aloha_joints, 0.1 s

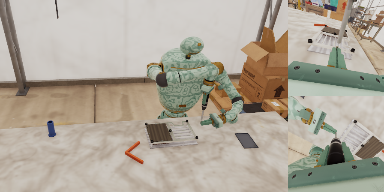R joints 117 7 -78 90 -124 130 -8, 469 22 253, 0 0 -100, 72 -70 0, 34. L joints 39 38 -41 106 -79 57 -87, 469 34 78, 3 -99 -15, -100 -3 0, 2. Torso joints 202. Base. Camera 1696 -625 1013, -86 17 -49, 17 98 4
[0.677, 0.662, -0.720, 1.848, -1.386, 0.990, -1.517, 0.02, 2.042, 0.130, -1.367, 1.568, -2.168, 2.264, -0.132, 0.31, 0.202, 0.000, 0.000, 0.000]

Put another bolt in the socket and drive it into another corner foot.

[0.675, 0.664, -0.719, 1.850, -1.387, 0.988, -1.515, 0.00, 2.036, 0.125, -1.369, 1.564, -2.171, 2.256, -0.128, 0.00, 0.202, 0.000, 0.000, 0.000]
